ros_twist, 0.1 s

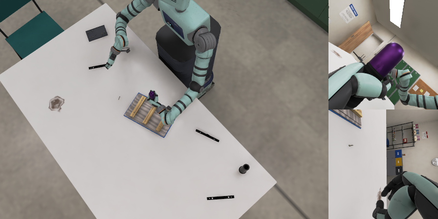R 558 -157 153, 41 -41 -81, 81 58 11, 4, tips 15 28 91, 15 51 92, 5 37 62. L 455 199 194, -66 -74 16, -76 64 -15, 0, tips 31 -52 87, 16 -28 63, 4 -27 62. Base. Camera 833 875 1909, -19 -29 -94, -76 65 -5

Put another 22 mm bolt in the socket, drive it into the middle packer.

right_twist: {linear: {x: 0.000, y: 0.000, z: 0.000}, angular: {x: 0.00, y: 0.00, z: 0.00}}
right_gripper: {position: 0.004}
right_thumb: {thumb_x: 0.000, thumb_y: 0.000, thumb_z: 0.000}
right_index: {index_x: 0.000, index_y: 0.000, index_z: 0.000}
right_middle: {middle_x: 0.000, middle_y: 0.000, middle_z: 0.000}
left_twist: {linear: {x: 0.000, y: -0.001, z: -0.007}, angular: {x: -0.01, y: 0.04, z: 0.00}}
left_gripper: {position: 0.000}
left_thumb: {thumb_x: 0.000, thumb_y: 0.000, thumb_z: 0.000}
left_index: {index_x: 0.000, index_y: 0.000, index_z: 0.000}
left_middle: {middle_x: 0.000, middle_y: 0.000, middle_z: 0.000}
cmd_vel: {linear: {x: 0.000, y: 0.000}, angular: {z: 0.00}}
